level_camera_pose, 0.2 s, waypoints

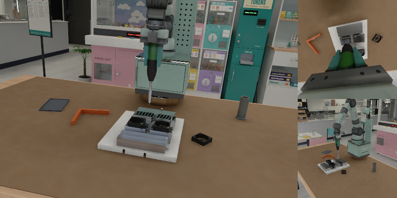R 25 168 894, 0 100 0, 98 0 -21, 37. Camera 428, 2 33 94, 100 -7 0
R506542474500600500598500479037

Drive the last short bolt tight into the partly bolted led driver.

R519541474500600500598500479000
